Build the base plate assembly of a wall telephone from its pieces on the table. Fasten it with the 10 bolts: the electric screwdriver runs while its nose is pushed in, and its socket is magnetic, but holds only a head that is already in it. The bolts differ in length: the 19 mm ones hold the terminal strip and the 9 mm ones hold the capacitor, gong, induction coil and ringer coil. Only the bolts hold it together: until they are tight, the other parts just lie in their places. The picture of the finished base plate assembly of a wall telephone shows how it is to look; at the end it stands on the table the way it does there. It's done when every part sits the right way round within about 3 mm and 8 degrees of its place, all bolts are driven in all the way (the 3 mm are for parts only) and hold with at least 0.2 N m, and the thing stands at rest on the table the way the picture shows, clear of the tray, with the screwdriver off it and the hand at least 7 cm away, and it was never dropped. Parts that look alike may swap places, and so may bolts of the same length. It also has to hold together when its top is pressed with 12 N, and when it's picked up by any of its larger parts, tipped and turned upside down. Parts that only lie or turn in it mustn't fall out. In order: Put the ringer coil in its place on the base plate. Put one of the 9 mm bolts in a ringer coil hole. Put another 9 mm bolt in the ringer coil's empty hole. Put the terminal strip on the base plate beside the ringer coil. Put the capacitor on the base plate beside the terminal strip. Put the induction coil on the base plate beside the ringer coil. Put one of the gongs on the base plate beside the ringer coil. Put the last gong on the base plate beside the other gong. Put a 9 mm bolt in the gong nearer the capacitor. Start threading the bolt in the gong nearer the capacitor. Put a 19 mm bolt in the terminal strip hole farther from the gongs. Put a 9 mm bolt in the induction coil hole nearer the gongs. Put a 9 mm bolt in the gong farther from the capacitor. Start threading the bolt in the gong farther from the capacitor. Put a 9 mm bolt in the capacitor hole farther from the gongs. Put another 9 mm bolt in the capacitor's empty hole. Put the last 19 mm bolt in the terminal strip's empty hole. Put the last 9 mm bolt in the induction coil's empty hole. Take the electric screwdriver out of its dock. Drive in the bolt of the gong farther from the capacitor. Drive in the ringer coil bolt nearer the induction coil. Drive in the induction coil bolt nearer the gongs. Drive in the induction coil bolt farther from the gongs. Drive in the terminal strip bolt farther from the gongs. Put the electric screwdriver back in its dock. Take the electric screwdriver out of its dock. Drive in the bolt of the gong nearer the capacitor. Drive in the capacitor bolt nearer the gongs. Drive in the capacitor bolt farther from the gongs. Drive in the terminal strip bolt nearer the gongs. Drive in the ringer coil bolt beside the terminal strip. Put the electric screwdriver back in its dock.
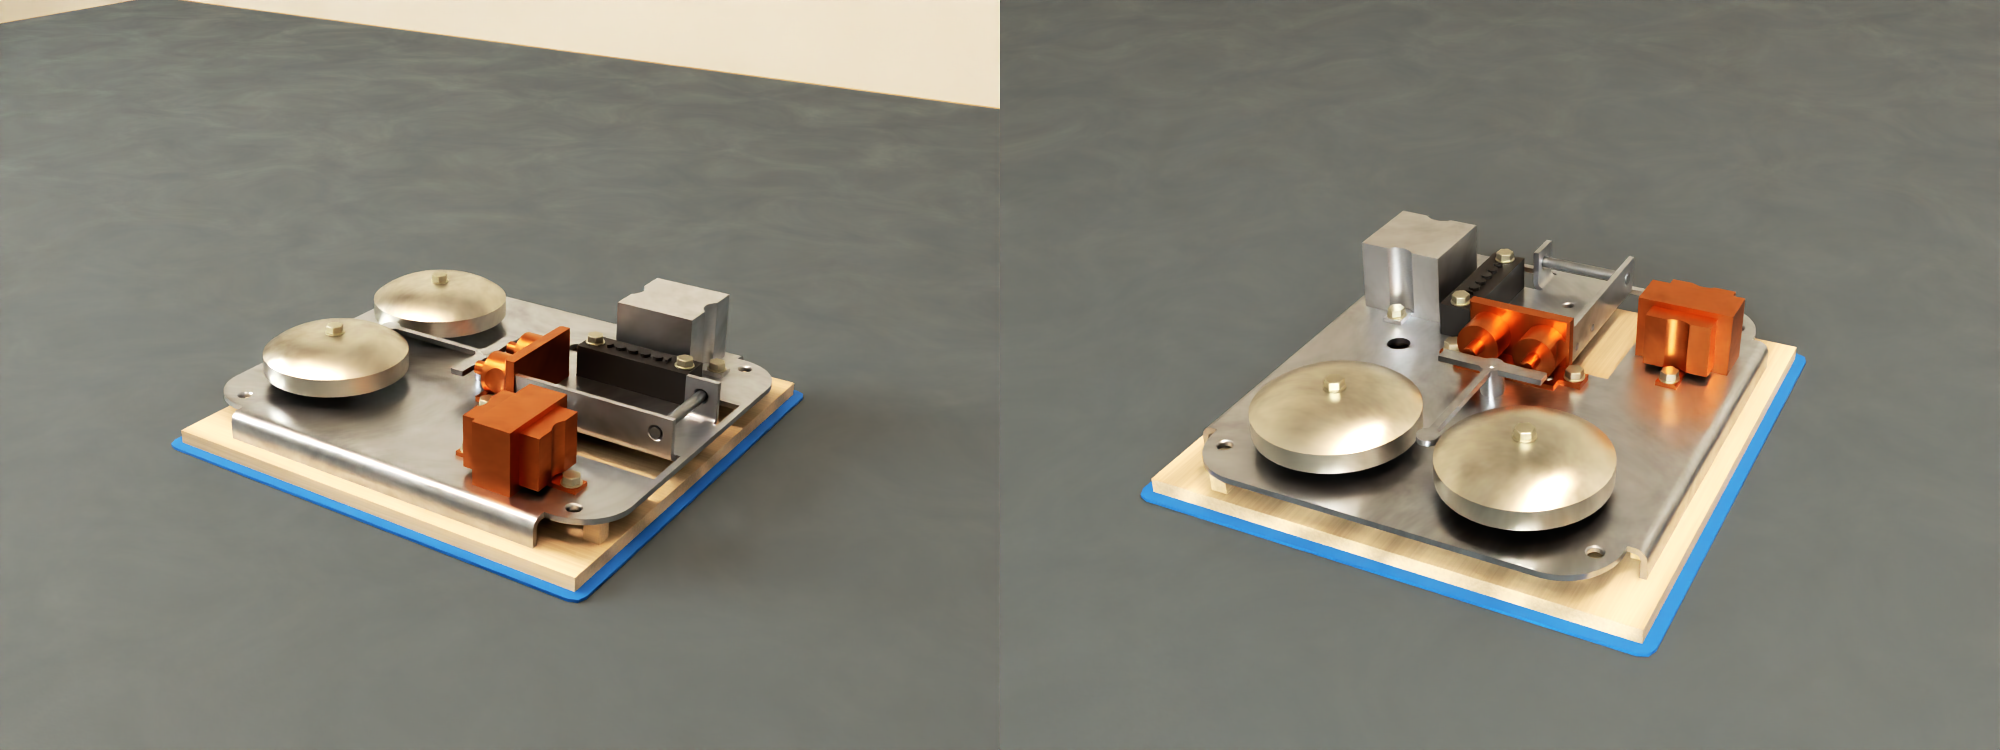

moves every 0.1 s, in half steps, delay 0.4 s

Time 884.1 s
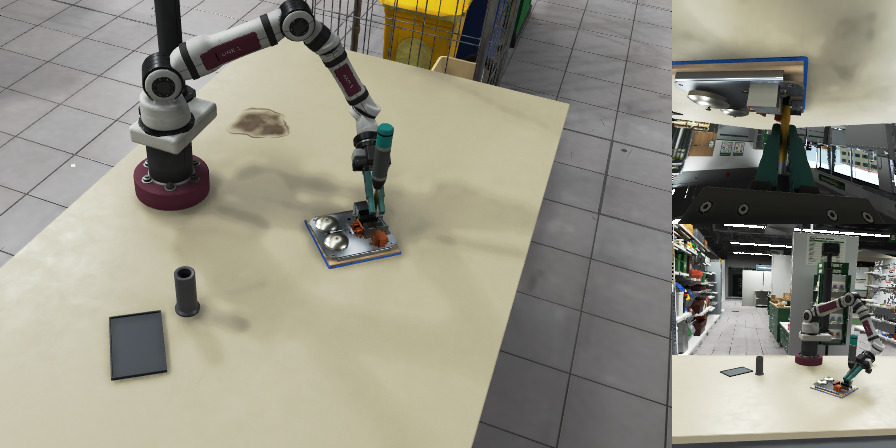C540 R541753561510551414599503513010

R501500502500500500500
hold
hold
hold
hold
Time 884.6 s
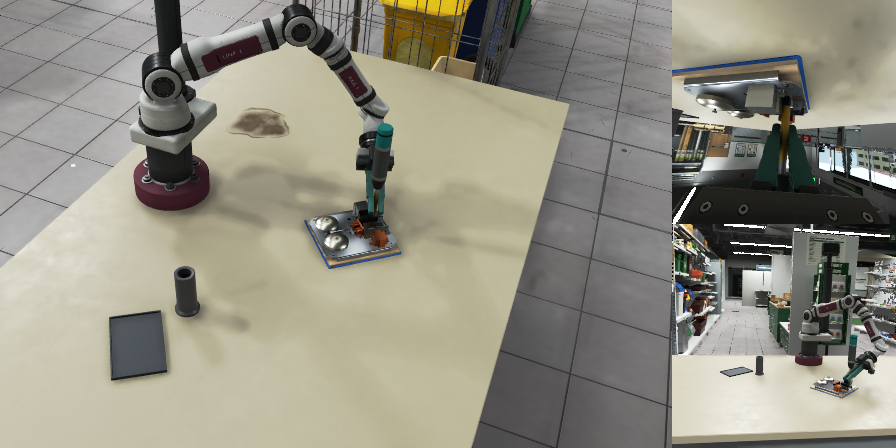C540 R540753561502551414600502504010

hold
hold
hold
hold
hold
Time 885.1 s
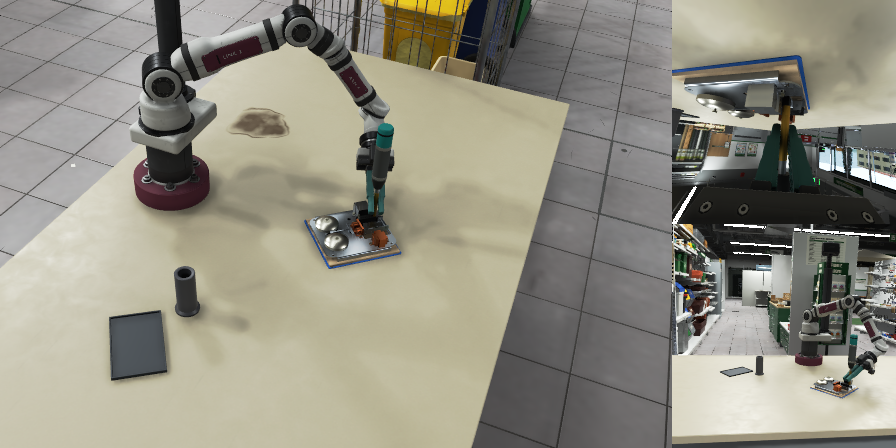C540 R540753561502551414600503504010

R498500501500504500500
R498500501500510500500
R496500500500516500500
R496500500499518498500
R496500500499516498500
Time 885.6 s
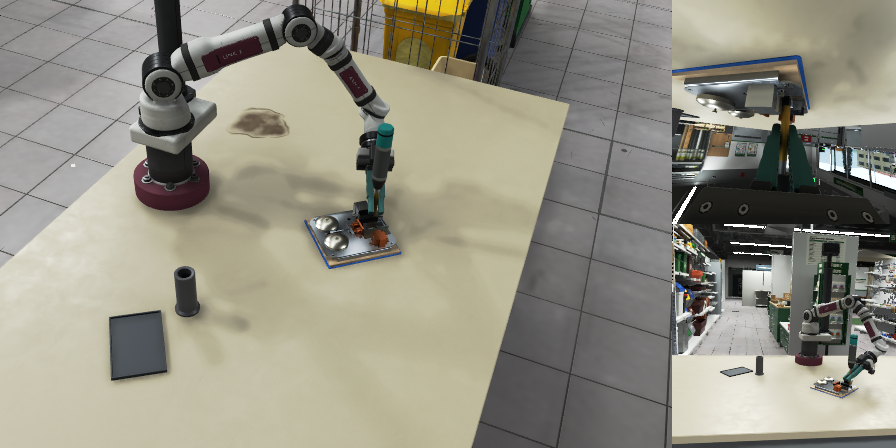C540 R540753561502551414600503503010

R498500501500508500500
R500500500
hold
hold
hold
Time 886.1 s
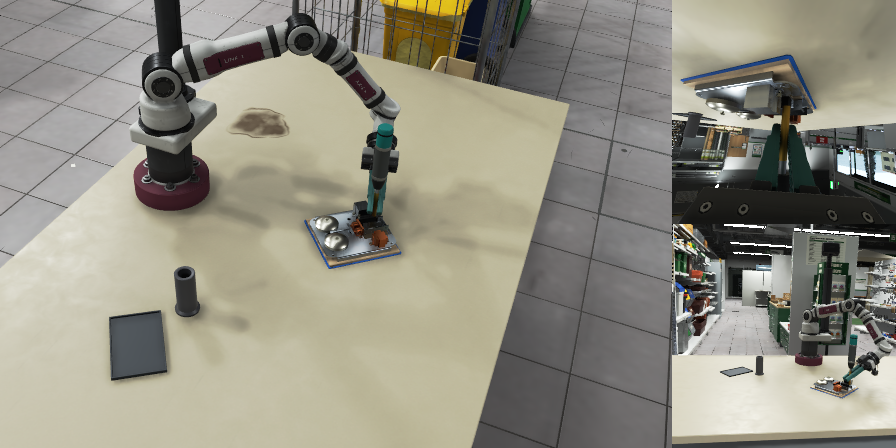C540 R539753561490551415599502490010

hold
hold
hold
hold
hold
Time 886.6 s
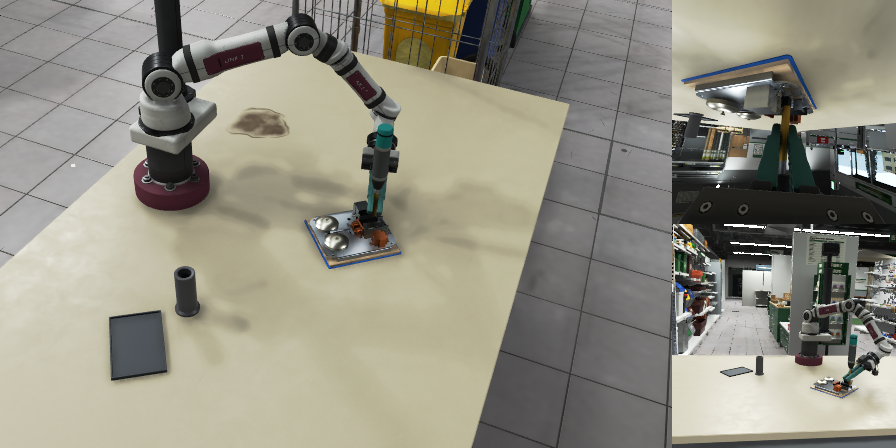C540 R539753561490551415599503490010

hold
hold
R498500501500506500500
R496500500500514500500
R496500500500518500500
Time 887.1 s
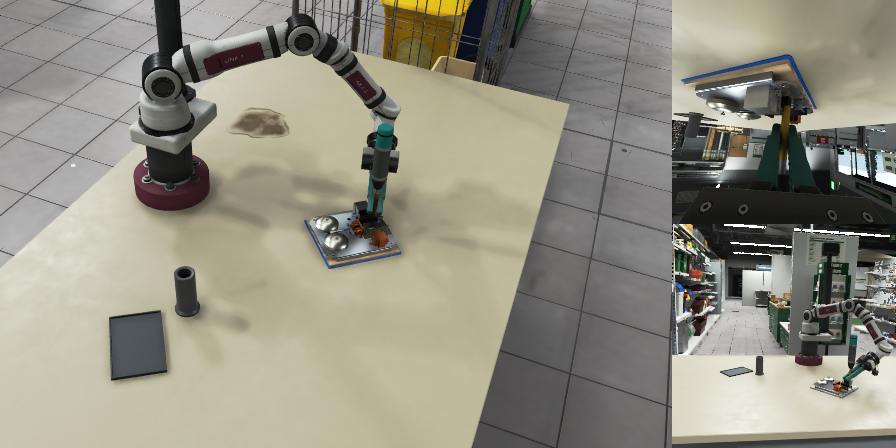C540 R539753561490551415599502490010

R496500500500518500500
R496500500500512500500
hold
hold
hold
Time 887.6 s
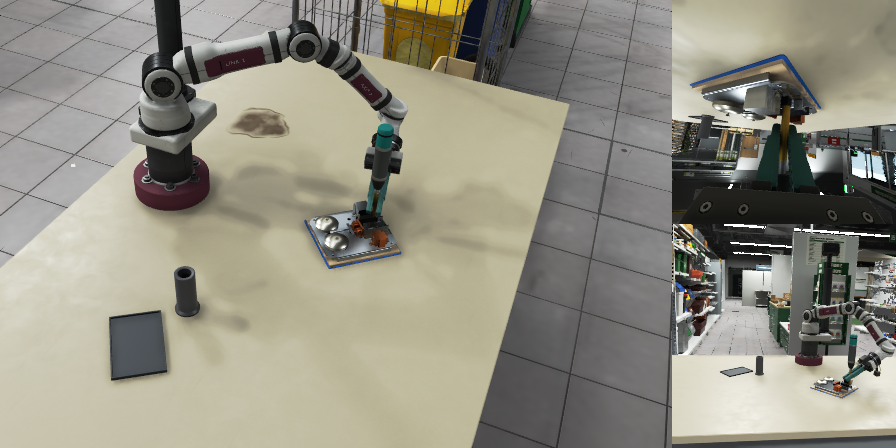C540 R538753561481551416598502479010

hold
hold
hold
hold
hold
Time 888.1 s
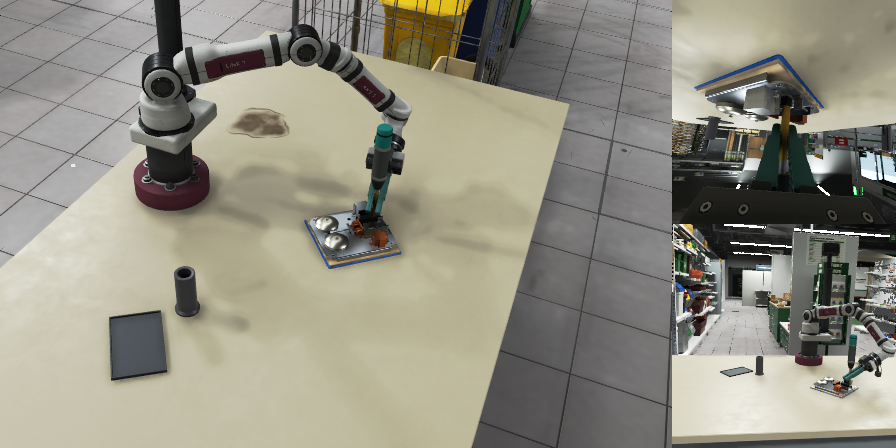C540 R538753561479551417597502476010

hold
hold
hold
hold
hold
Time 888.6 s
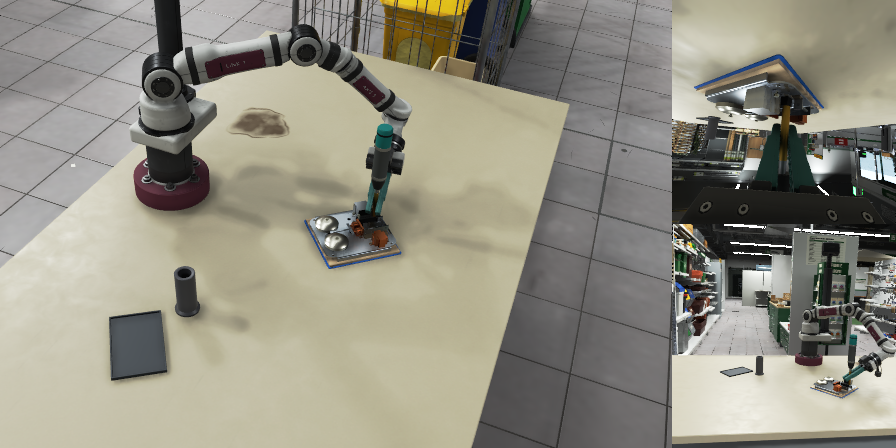C540 R538753561478551417597502476010

hold
hold
hold
hold
hold
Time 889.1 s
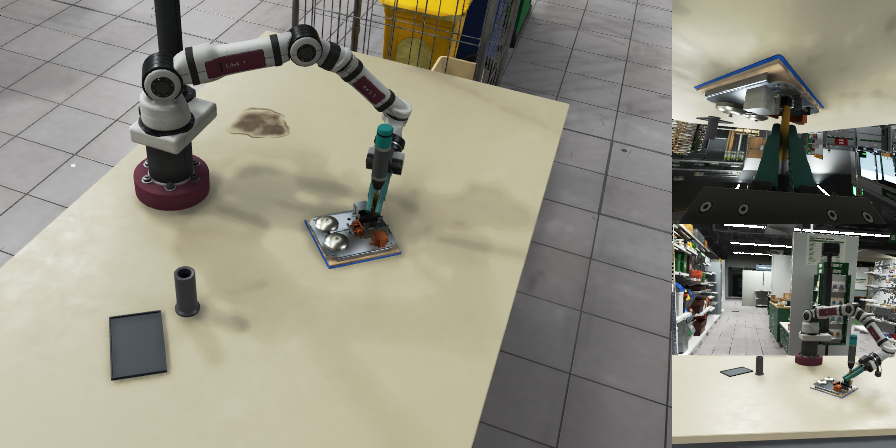C540 R538753561479551417597502476010

hold
hold
hold
hold
hold
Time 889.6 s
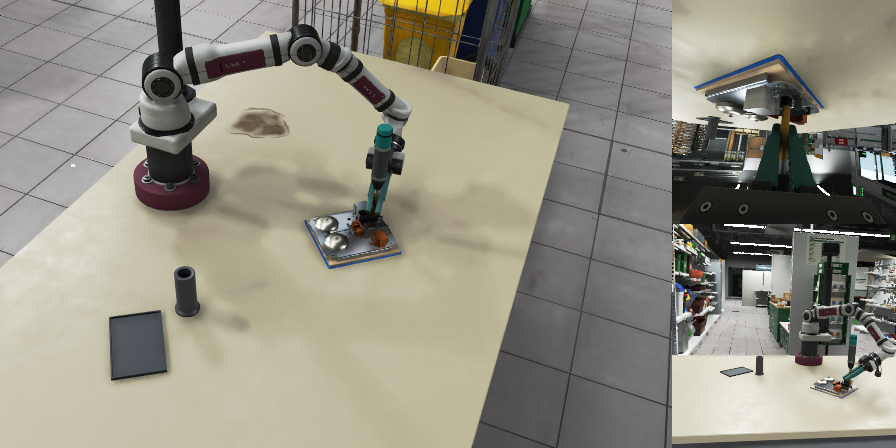C540 R538753561479551417597502476010

hold
hold
hold
hold
hold
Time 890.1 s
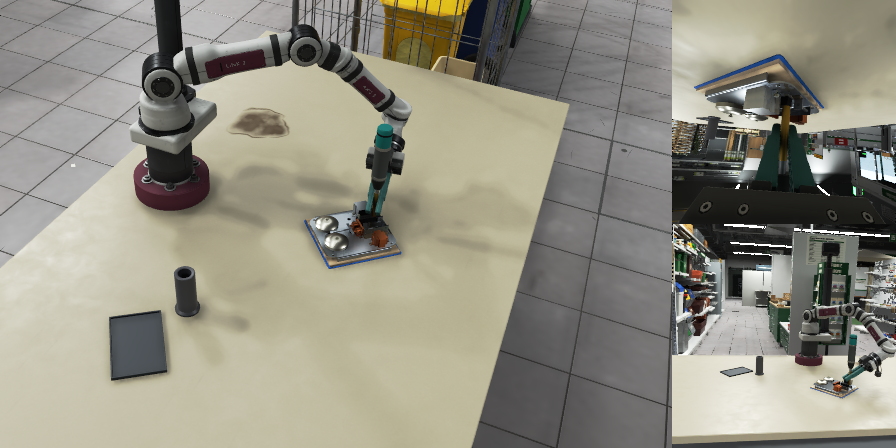C540 R538753561479551417597502476010

hold
hold
hold
hold
hold
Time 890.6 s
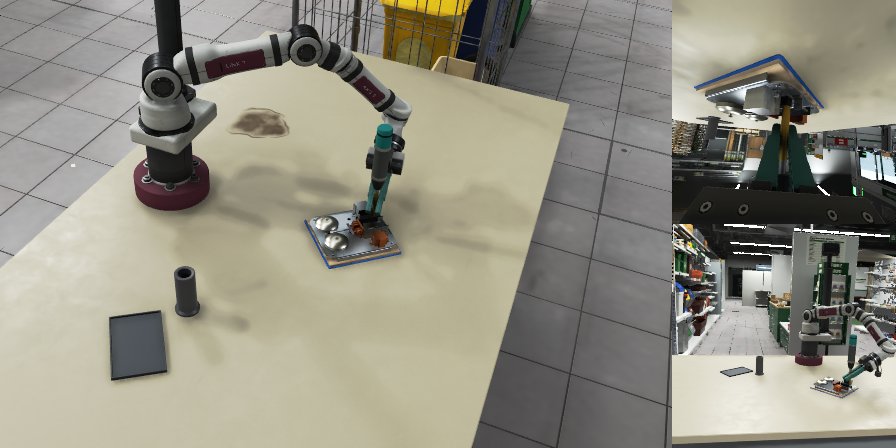C540 R538753561478551417597502476010

hold
hold
hold
hold
hold
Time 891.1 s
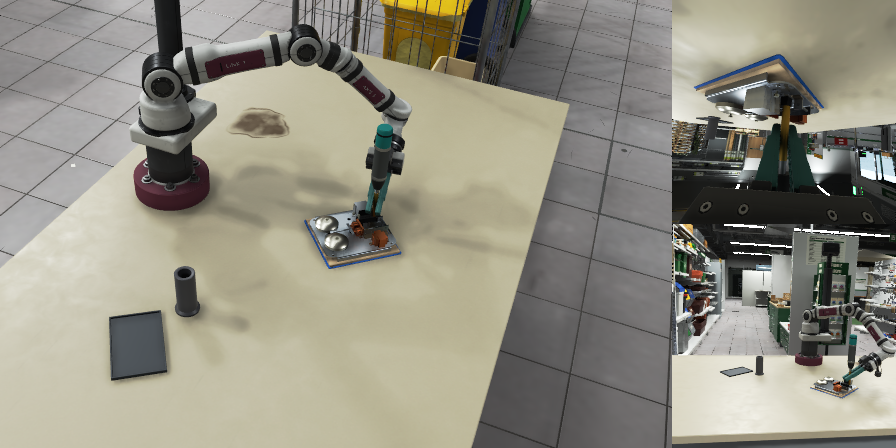C540 R538753561479551417597502476010

hold
hold
hold
hold
hold
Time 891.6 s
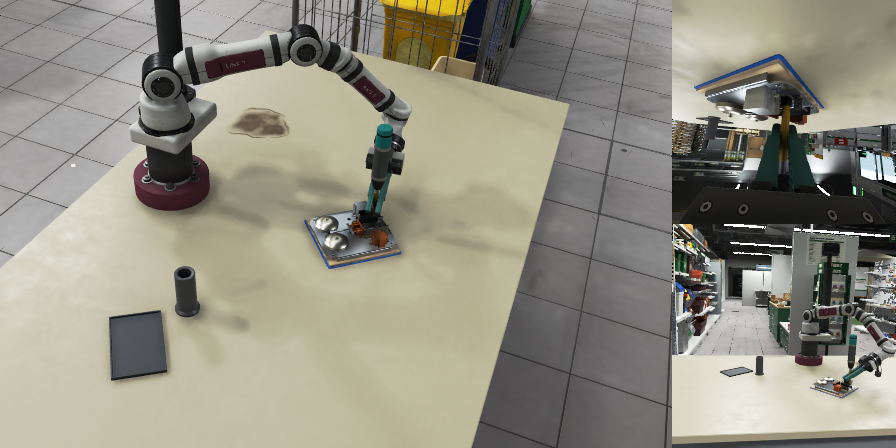C540 R538753561479551417597502476010

hold
hold
R498500501500500500531
hold
hold
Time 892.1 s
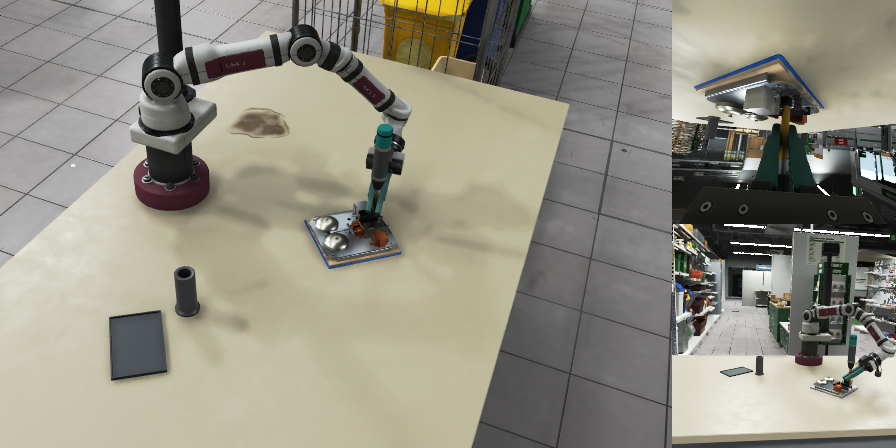C540 R538753561479551417597502476010

hold
hold
hold
R502498504
R506492515
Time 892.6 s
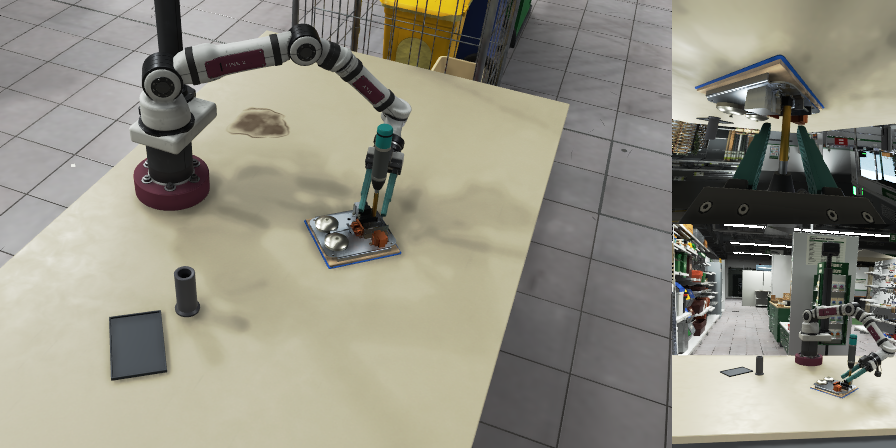C540 R538753562479551417597502476041

R509484529
R511474543
R513462553
R515446559
R517428554501500502506
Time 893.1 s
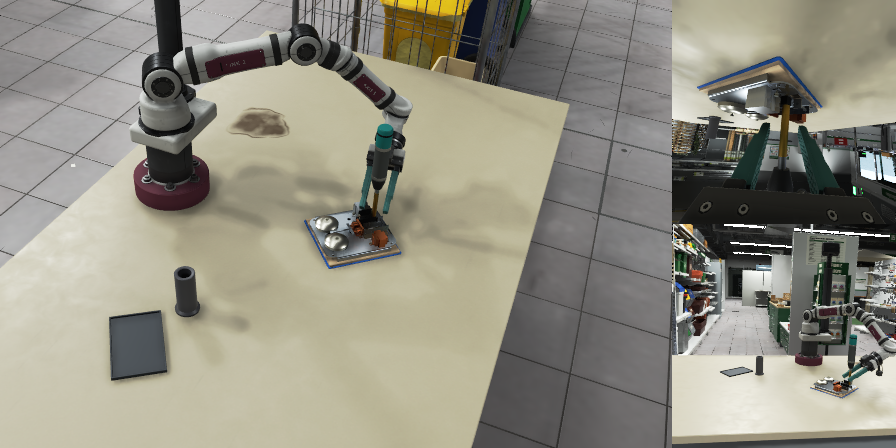C540 R538752564479551417597502476041

R514416536508494508500
R513410518516488512500
R512416512523486516500
R511428510525482517500
R509438509525480517500
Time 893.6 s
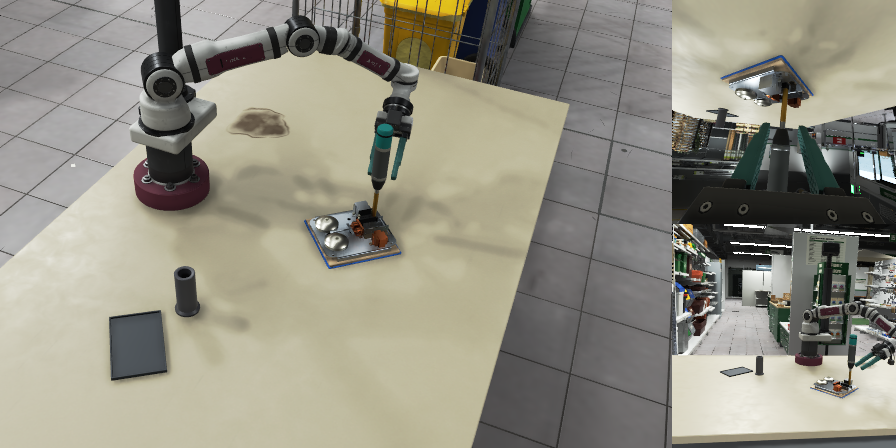C540 R543737578479553418597503477043

R508444508524478515500
R507446506524478515500
R505446502526478515500
R504450500527478512500
R505452496526478510500
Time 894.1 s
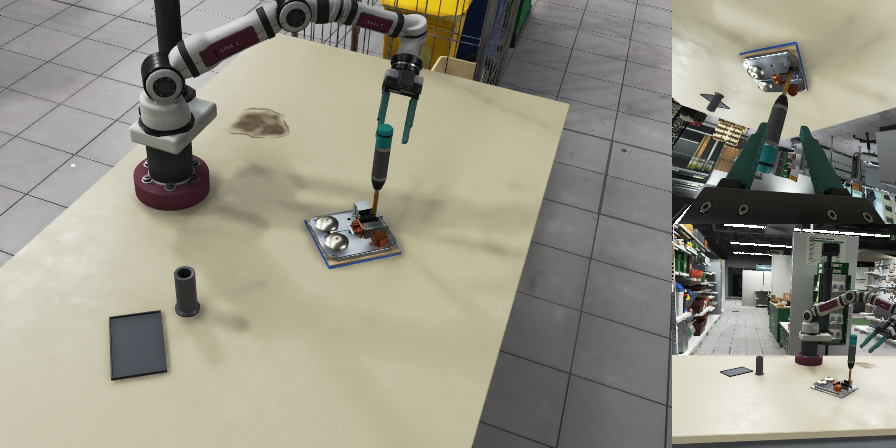C540 R545718581483566427598519494047

R501454488527478512500
R499454483527478512500
R497456479526478510500
R492458477528478509500
R490458472527478508500
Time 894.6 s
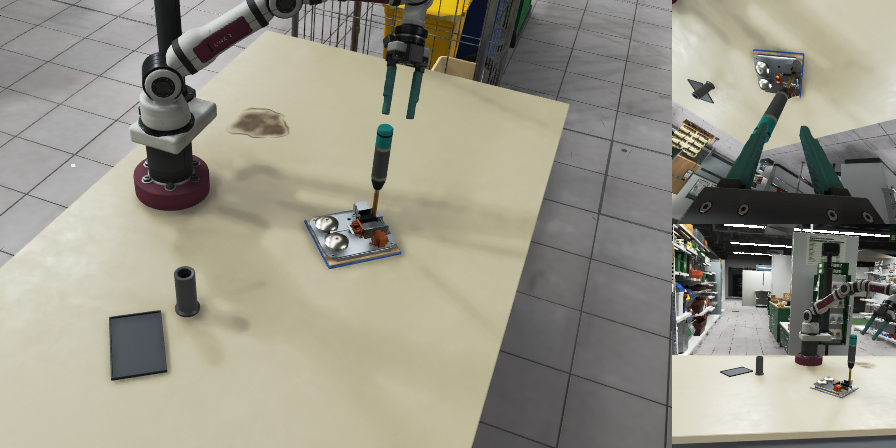C540 R547703582489582444592530525047

R489460470527476506500
R486466473526476504500
R487470475526474504500
R487476480525472502500
R486484484524472500500
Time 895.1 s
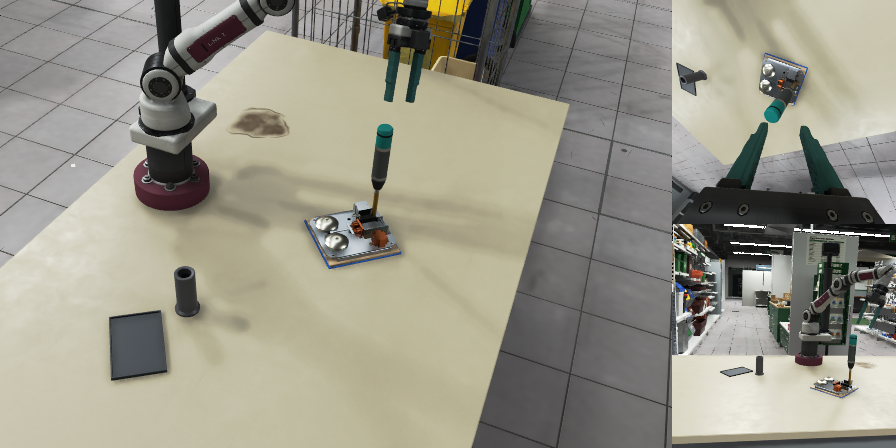C540 R546691575491594466581527552047

R486492489523472498500
R487504490522474499500
R490522493517480499500
R495538498512486497500
R498542501
